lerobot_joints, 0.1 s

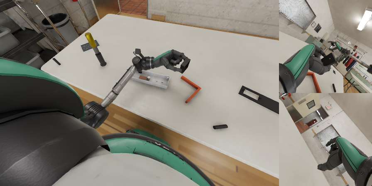R joints 60 79 -58 102 112 -3 -51, 633 -324 256, 75 9 -66, 52 53 66, 54, tips 15 0 124, 15 93 125, 6 43 74, -10 40 66, -22 39 60. L joints 19 13 -11 92 113 -61 -11, 475 6 191, -34 -94 0, -88 32 -34, 19, tips 14 -23 124, 14 -70 125, 6 -45 63, -10 -43 56, -22 -42 51. Torso joints 231. Base. Head 26 54. Camera 123 32 504, 41 25 -87, 43 -90 -6
{"right_j1.pos": 59.9, "right_j2.pos": 78.5, "right_j3.pos": -58.3, "right_j4.pos": 101.8, "right_j5.pos": 111.9, "right_j6.pos": -3.4, "right_j7.pos": -51.0, "right_grip.pos": 56, "right_thumb_x.pos": 14.8, "right_thumb_y.pos": -0.2, "right_thumb_z.pos": 124.4, "right_index_x.pos": 14.9, "right_index_y.pos": 93.5, "right_index_z.pos": 125.4, "right_middle_x.pos": 6.2, "right_middle_y.pos": 43.5, "right_middle_z.pos": 74.3, "right_ring_x.pos": -10.2, "right_ring_y.pos": 39.8, "right_ring_z.pos": 65.8, "right_little_x.pos": -21.7, "right_little_y.pos": 38.6, "right_little_z.pos": 59.8, "left_j1.pos": 18.5, "left_j2.pos": 12.9, "left_j3.pos": -11.5, "left_j4.pos": 92.2, "left_j5.pos": 113.2, "left_j6.pos": -61.5, "left_j7.pos": -11.5, "left_grip.pos": 20, "left_thumb_x.pos": 14.1, "left_thumb_y.pos": -23.1, "left_thumb_z.pos": 124.2, "left_index_x.pos": 14.4, "left_index_y.pos": -69.8, "left_index_z.pos": 125.1, "left_middle_x.pos": 6.3, "left_middle_y.pos": -44.8, "left_middle_z.pos": 63.0, "left_ring_x.pos": -10.1, "left_ring_y.pos": -42.8, "left_ring_z.pos": 56.0, "left_little_x.pos": -21.9, "left_little_y.pos": -42.2, "left_little_z.pos": 51.3, "t1.pos": 231.2, "forward.pos": 0.0, "left.pos": 0.0, "turn_left.pos": 0.0, "pan.pos": 25.6, "tilt.pos": 53.9}

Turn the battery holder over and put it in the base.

{"right_j1.pos": 37.8, "right_j2.pos": 72.5, "right_j3.pos": -33.8, "right_j4.pos": 100.8, "right_j5.pos": 123.6, "right_j6.pos": -6.6, "right_j7.pos": -70.5, "right_grip.pos": 56, "right_thumb_x.pos": 14.8, "right_thumb_y.pos": -0.5, "right_thumb_z.pos": 124.3, "right_index_x.pos": 14.9, "right_index_y.pos": 93.7, "right_index_z.pos": 125.4, "right_middle_x.pos": 6.2, "right_middle_y.pos": 43.5, "right_middle_z.pos": 74.0, "right_ring_x.pos": -10.3, "right_ring_y.pos": 39.9, "right_ring_z.pos": 65.8, "right_little_x.pos": -21.3, "right_little_y.pos": 39.0, "right_little_z.pos": 59.5, "left_j1.pos": 18.6, "left_j2.pos": 12.9, "left_j3.pos": -11.5, "left_j4.pos": 92.3, "left_j5.pos": 113.2, "left_j6.pos": -61.4, "left_j7.pos": -11.3, "left_grip.pos": 4, "left_thumb_x.pos": 15.5, "left_thumb_y.pos": -43.1, "left_thumb_z.pos": 119.2, "left_index_x.pos": 17.8, "left_index_y.pos": -50.6, "left_index_z.pos": 119.4, "left_middle_x.pos": 6.3, "left_middle_y.pos": -44.8, "left_middle_z.pos": 63.0, "left_ring_x.pos": -10.6, "left_ring_y.pos": -42.2, "left_ring_z.pos": 56.7, "left_little_x.pos": -21.5, "left_little_y.pos": -42.2, "left_little_z.pos": 51.3, "t1.pos": 230.2, "forward.pos": -0.3, "left.pos": -0.2, "turn_left.pos": 0.0, "pan.pos": 25.5, "tilt.pos": 53.9}
